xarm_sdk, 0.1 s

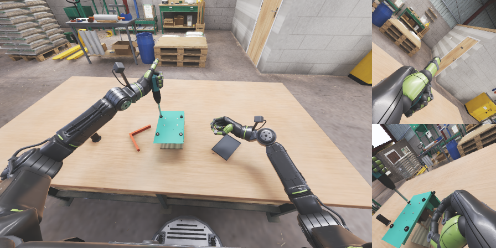R 497 -95 917, -13 94 -31, 99 14 0, 0, tips 17 40 106, 19 51 107, 6 44 68, -10 41 60, -22 40 54. L 623 94 1100, 30 -95 -7, -95 -30 -1, 0, tips 65 -96 79, 22 -34 67, 5 -32 70, -11 -31 69, -29 -46 78. Base. Head 2 47. Camera 103 3 1368, 68 2 -73, 3 -100 0
right.set_servo_cartesian([497.2, -95.3, 916.7, -180.0, -72.0, 97.8])
right.set_gripper_position(0)
right.move_thumb(17.3, 39.6, 106.0)
right.move_index(19.3, 50.8, 107.5)
right.move_middle(6.2, 43.9, 67.6)
right.move_ring(-10.2, 41.0, 59.9)
right.move_little(-21.7, 40.3, 54.2)
left.set_servo_cartesian([623.3, 93.5, 1100.2, -170.9, -86.1, -81.3])
left.set_gripper_position(0)
left.move_thumb(64.9, -95.8, 79.5)
left.move_index(22.2, -34.0, 67.4)
left.move_middle(5.2, -32.3, 69.7)
left.move_ring(-11.4, -30.9, 69.4)
left.move_little(-28.6, -45.7, 77.9)
base.move(0.0, 0.0, 0.0)
head.move(2.0, 46.9)

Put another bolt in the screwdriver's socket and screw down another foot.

right.set_servo_cartesian([497.1, -95.3, 916.8, -180.1, -72.0, 97.9])
right.move_thumb(17.5, 42.1, 104.9)
right.move_index(19.5, 48.9, 106.2)
right.move_middle(6.1, 43.9, 67.4)
right.move_ring(-10.3, 41.2, 59.7)
right.move_little(-21.2, 40.4, 54.8)
left.set_servo_cartesian([623.5, 92.8, 1099.4, -171.5, -85.6, -80.8])
left.move_thumb(64.7, -95.9, 79.4)
left.move_index(22.0, -37.6, 61.7)
left.move_middle(5.5, -36.2, 62.6)
left.move_ring(-11.8, -33.1, 63.5)
left.move_little(-28.6, -45.0, 76.1)
base.move(0.0, 0.1, 0.0)
head.move(2.0, 47.0)
